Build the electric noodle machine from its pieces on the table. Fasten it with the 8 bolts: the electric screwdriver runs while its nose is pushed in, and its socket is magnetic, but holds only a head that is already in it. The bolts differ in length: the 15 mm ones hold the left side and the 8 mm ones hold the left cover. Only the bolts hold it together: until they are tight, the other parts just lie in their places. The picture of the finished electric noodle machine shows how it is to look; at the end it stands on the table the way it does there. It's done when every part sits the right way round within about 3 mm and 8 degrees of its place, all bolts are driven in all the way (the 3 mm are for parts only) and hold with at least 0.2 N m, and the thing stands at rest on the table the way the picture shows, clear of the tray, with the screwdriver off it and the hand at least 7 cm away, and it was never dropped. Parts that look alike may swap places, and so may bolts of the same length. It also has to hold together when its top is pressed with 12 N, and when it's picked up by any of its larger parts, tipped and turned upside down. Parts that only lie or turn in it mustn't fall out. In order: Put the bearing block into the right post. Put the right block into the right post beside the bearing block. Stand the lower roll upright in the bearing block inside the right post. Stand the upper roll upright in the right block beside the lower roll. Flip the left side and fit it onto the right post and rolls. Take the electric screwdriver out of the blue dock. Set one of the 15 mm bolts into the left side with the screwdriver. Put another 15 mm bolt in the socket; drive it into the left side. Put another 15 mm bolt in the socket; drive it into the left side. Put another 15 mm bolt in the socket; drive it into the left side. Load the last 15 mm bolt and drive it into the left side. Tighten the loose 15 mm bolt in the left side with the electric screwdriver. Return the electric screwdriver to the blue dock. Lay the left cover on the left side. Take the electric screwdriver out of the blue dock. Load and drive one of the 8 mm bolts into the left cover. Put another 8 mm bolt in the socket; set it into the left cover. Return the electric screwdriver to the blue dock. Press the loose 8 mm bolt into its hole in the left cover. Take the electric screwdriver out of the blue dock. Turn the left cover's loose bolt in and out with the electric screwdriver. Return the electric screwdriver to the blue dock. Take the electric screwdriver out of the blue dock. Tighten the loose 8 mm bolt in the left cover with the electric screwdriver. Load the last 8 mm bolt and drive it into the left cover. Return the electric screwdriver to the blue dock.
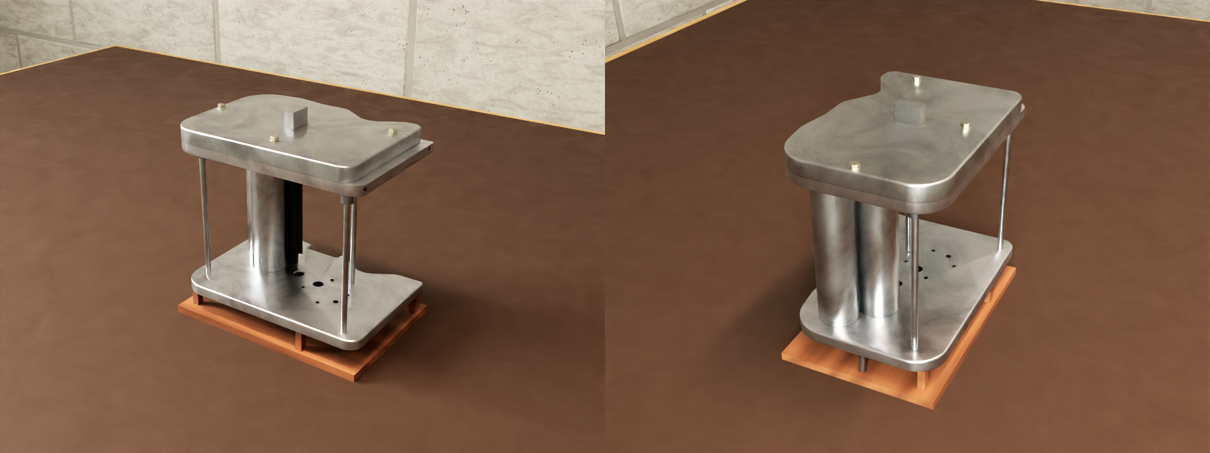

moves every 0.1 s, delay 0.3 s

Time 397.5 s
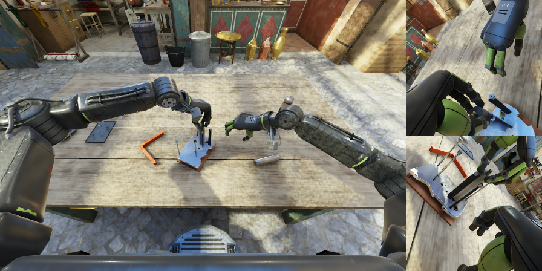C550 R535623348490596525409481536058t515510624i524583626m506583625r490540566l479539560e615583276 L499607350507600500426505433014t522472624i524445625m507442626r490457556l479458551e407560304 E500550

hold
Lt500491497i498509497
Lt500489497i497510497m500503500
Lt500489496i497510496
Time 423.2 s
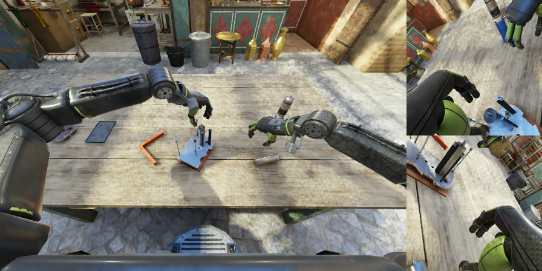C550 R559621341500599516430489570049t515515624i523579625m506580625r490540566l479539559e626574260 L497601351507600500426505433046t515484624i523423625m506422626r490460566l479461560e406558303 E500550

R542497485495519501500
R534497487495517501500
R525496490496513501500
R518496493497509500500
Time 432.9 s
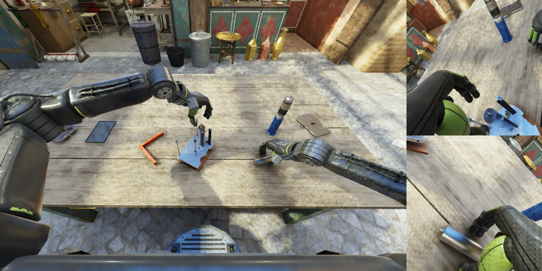C550 R568640330500600500475500597050t515515624i523579625m506580625r490540566l479539560e628576253 L497601351507600500426505433046t515484624i523423625m506422626r490460566l479461560e406558304 E500550

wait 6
R500499499
hold
R501499499t500506500i500496500m500495500
hold
R500499500t500506500i500496500m500495500
Rt500504500i500496500m500495500
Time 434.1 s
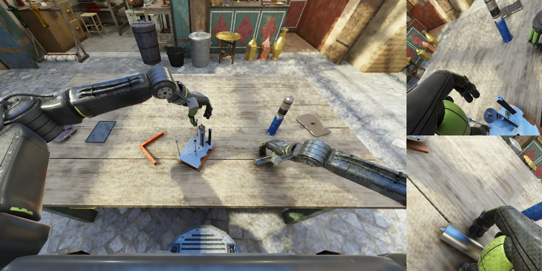C550 R569641330500600500475500597050t515515624i523579625m506580625r490540566l479539560e628576253 L497601351507600500426505433046t515484624i523423625m506422626r490460566l479461560e406558304 E500550

Rt500503500i500496500m500495500
Rt500503500i500496500m500495500
Rt500503500i500496500m501495500
Rt500504500i500496500m501495500
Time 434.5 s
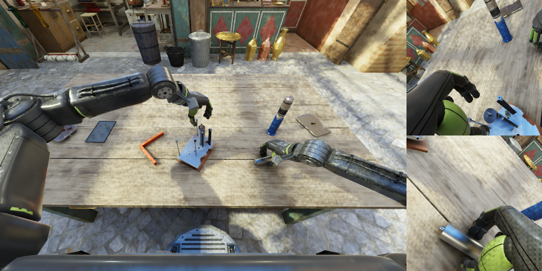C550 R569641330500600500475500597038t515521624i523574625m506574625r490540566l479539560e628576253 L497601351507600500426505433046t515484624i523423625m506422626r490460566l479461560e406558304 E500550

R499499499t500504500i500497500m500495500
Rt500499500i500496500m500495500
Rm499500500
Ri500496501
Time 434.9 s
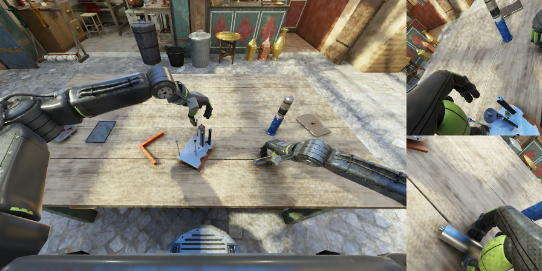C550 R569641330500600500475500597027t515525624i523568625m507567625r490540566l479539560e628576253 L497601351507600500426505433046t515484624i523423625m506422626r490460566l479461560e406558304 E500550

Ri500496501m500501500
Ri500495500
Rt500507499i500497499m500496499r500500499
Rt501517496i499494497m500492497r500500497l500500498
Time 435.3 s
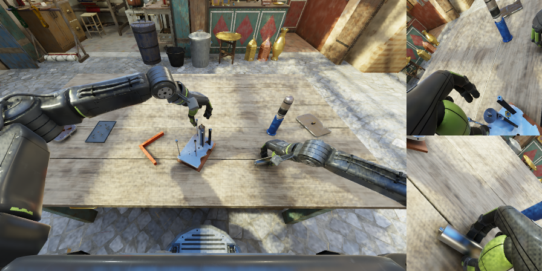C550 R569641330500600500475500597027t515523624i523565625m506566625r490540566l479539560e628576253 L497601351507600500426505433046t515484624i523423625m506422626r490460566l479461560e406558304 E500550

Rt502525493i498490496m500489495
Rt502523493r500500497l501500497
Rt502523493i499488496m499490496r500500497l501501497
Rr500500497
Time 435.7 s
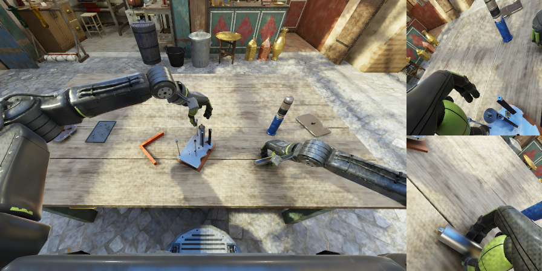C550 R569641330500600500475500597023t515525624i524563625m506564625r490540564l479539559e628576253 L497601351507600500426505433046t515484624i523423625m506422626r490460566l479461560e406558304 E500550

Rr500500497l500500498
Rr500500497l500500498
Rl500500498
Rr500501498l500501498
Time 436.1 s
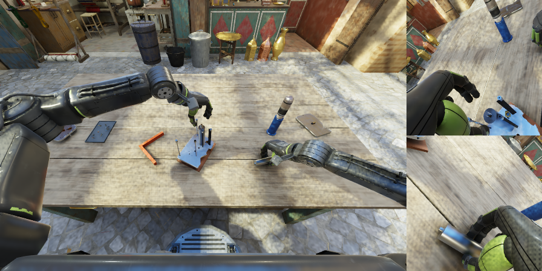C550 R569641330501600500475500597022t515526624i524563625m506563625r490540561l479540555e628576253 L497601351507600500426505433046t515484624i523423625m506422626r490460566l479461560e406558304 E500550

Rr500501498l500501498
R499496500
R499494500r499501499l500501499
R499488500
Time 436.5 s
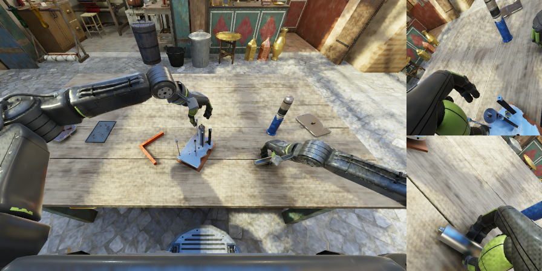C550 R569641330501600500475500597022t515526624i524563625m506563625r490540558l479540553e628576253 L497601351507600500426505433046t515484624i523423625m506422626r490460566l479461560e406558304 E500550

R499482499r500502499l500501499
R498473498
R497469497500499499500
R495467499501497499500
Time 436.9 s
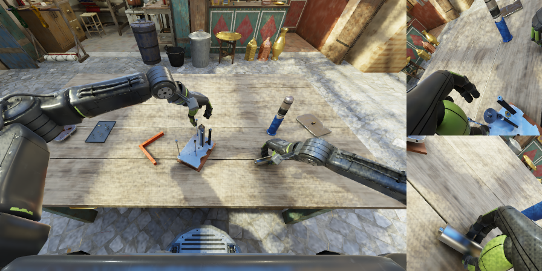C550 R569639330500600500475500597022t515526624i524563625m506564625r490541557l479541552e628575253 L497601351507600500426505433046t515484624i523423625m506422626r490460566l479461560e406558303 E500550

R493470500502495498500
R489473502504493496500
R485477504505490495500
R483482504506487494500
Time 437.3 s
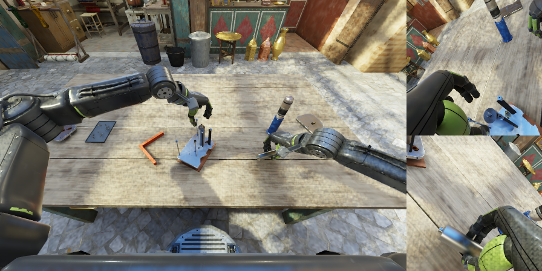C550 R568627330502600501472499596022t515526624i524563625m506563625r490543556l478542551e629571253 L497601351507600500426505433046t515484624i523423625m506422626r490460566l479461560e406558303 E500550

R481485504507485493500
R481485504508484492500
R480485504508484492500i498489497
R480485503508484493500
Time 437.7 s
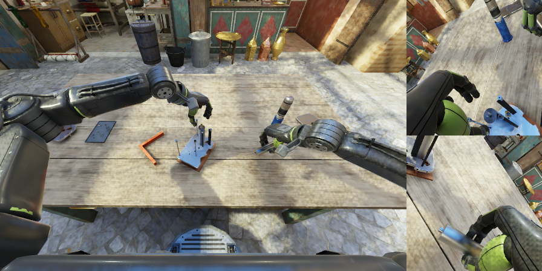C550 R562619332509599510457495590022t515526624i524563625m506563625r490543556l478542551e628572256 L497601351507600500426505433046t515484624i523423625m506422626r490460566l479461560e406558303 E500550

R479486502507484493500
R479485502508484493500
R479486503508485492500
R481487503509486492500 L502498498500497500500
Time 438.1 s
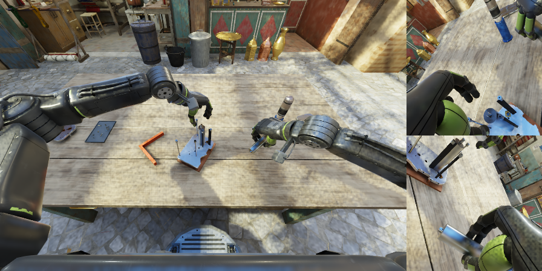C550 R554614335516596524436491576022t515526624i524563626m506563625r490543556l478542551e626574261 L497601351507600500426505433046t515484624i523423625m506422626r490460566l479461560e406558303 E500550

R482490502510487492500 L506496497500495500500
R485494501512490492500 L511492496501491500500e511491506
R487497500513492492500e495505507 L515490495500488501500
R489498500515494492500i498488496 L521489494499485502500
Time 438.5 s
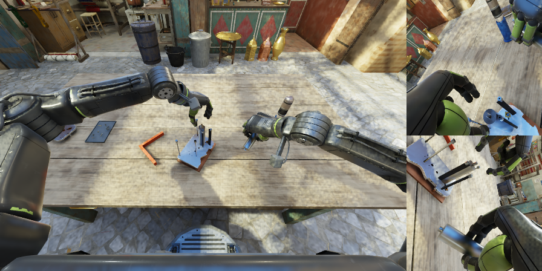C550 R546609337520590540420492559022t516526624i524563626m506563625r490543556l478542551e623575267 L498601351507600500428505431046t515484624i523423625m506422626r490460566l479461560e406557304 E500550

R489498500516496492500 L525488494499483501500
R490501500516497492500 L525487495500481501500
R490501500517496492500 L524486495500481501500
R489502500517496491500 L524484494500482501500
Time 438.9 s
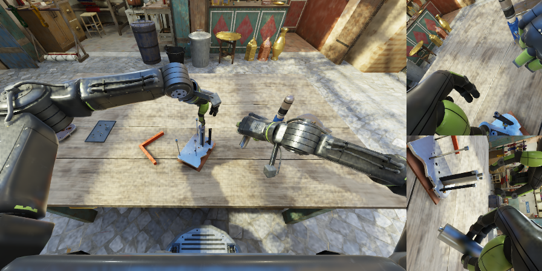C550 R541607338525577559413491548022t516526624i524563626m506563625r490543556l478542551e621577270 L506596349505600501442504418046t515484624i523423625m506422626r490460566l479461560e413553307 E500550

R489501500517496491500 L525484493500482501500
R489501500517496491500 L525484493499482502500
R490502500517496491500 L524486493499482502500
R490503501517496492500t500523493 L521488494499484501500
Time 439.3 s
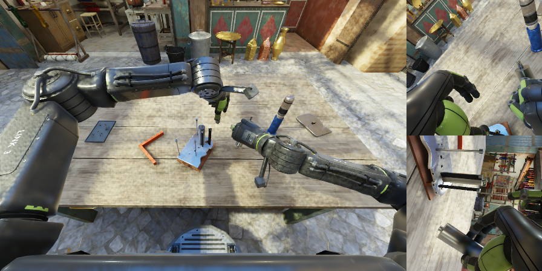C550 R537608340530557577409491541022t516526624i524563626m506563625r490543556l478542551e618584270 L516591347504600502466503406046t515484624i523423625m506422626r490460566l479461560e428548311 E500550

R489503502517496492500 L517490495500487500500
R489502502517496491500 L512492497500490500500e523491498
R490502501517496491500 L507494498500494500500
R491501501515497493500
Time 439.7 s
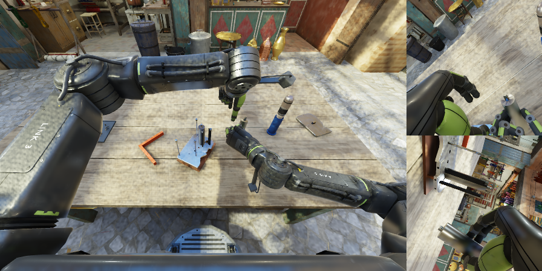C550 R533609341530532590406493534022t516526624i524563626m506563625r490543556l478542551e614592269 L526585345502600500491501400046t515484624i523423625m506422626r490460566l479461560e445543312 E500550

R493502501513498494500 L500499499
R494499501510498495500e498505502 L500499499500500500500
R496498500506498497500
R498497499t499523493m500491497 L499499498
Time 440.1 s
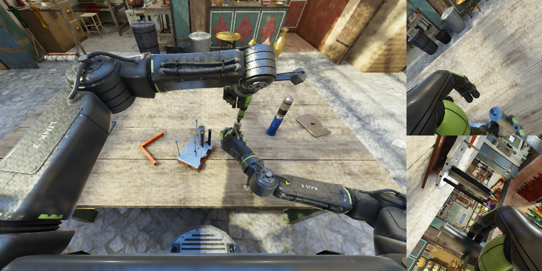C550 R529611343528508596404497528022t516526624i524563626m506563625r490543556l478542551e611599267 L529585344501600500499500400046t515484624i523423625m506422626r490460566l479461560e452541312 E500550

R499497499501500499500
hold
hold
hold
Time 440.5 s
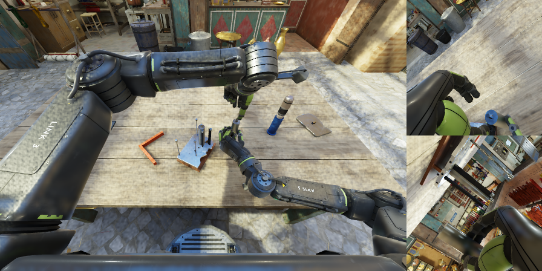C550 R528610343526500596404498526022t516526624i524563626m506563625r490543556l478542551e611599267 L529584344501600500499500400046t515484624i523423625m506422626r490460566l479461560e452541312 E500550

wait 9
Ri498489496
hold
Rm499490496
hold
hold
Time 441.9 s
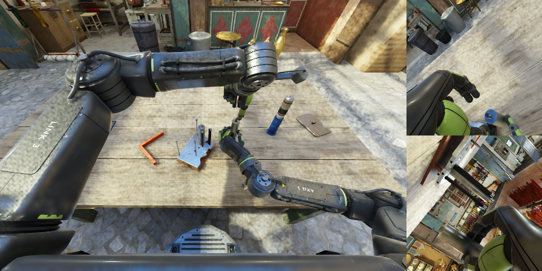C550 R528610343527499596404499527022t516526624i524563626m507564625r490543556l478542551e610599267 L529584344501600500499500400046t515484624i523423625m506422626r490460566l479461560e452541312 E500550

hold
Rt499522493
hold
Rm500490496
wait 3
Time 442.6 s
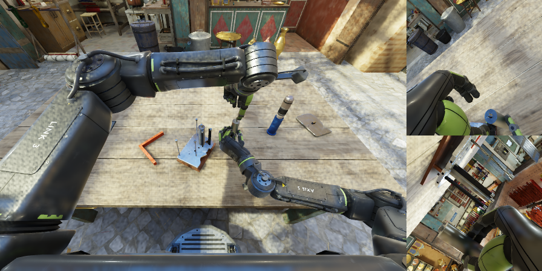C550 R528610343527499596404499527022t516526624i524564625m506564625r490543556l478542551e610599267 L529584344501600500499500400046t515484624i523423625m506422626r490460566l479461560e452541312 E500550

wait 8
Rt498522493
hold
hold
hold
hold
